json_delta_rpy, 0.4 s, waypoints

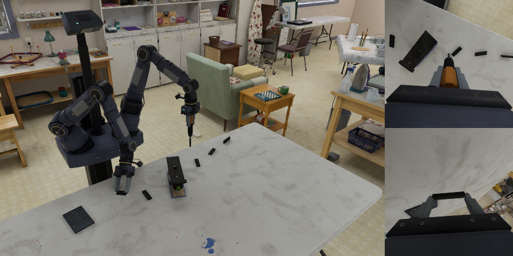R 468 -71 101, 51 -47 -71, 86 31 41, 74. L 401 400 303, 0 0 -100, -25 97 0, 28. Base. Camera 1545 -437 1081, -70 52 -50, 59 81 1

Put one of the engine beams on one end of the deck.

{"right": {"position": {"x": 3.0, "y": 15.6, "z": 38.9}, "rotation": {"roll": 21.4, "pitch": -11.6, "yaw": -23.3}, "grip": 0.55}, "left": {"position": {"x": 0.1, "y": 0.1, "z": 0.8}, "grip": 0.00}, "base": {"forward": -0.1, "left": -0.2, "turn_left": 0.0}}
